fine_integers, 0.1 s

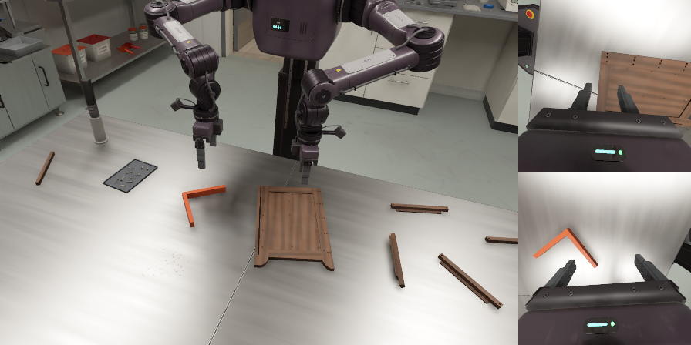R 525 -121 871, 0 -1 -100, -98 -18 0, 110. L 465 165 833, 0 0 -100, 94 34 0, 48. Base. Camera 1338 304 1490, -76 -24 -60, -33 94 4
52500,-12122,87077,24024,-20112,43,11000,46454,16523,83311,-18068,-25652,20,4842,0,0,0

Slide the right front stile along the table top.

52494,-12107,87088,24091,-20054,-2,11000,46471,16264,83335,-18462,-25376,35,4842,0,0,-1
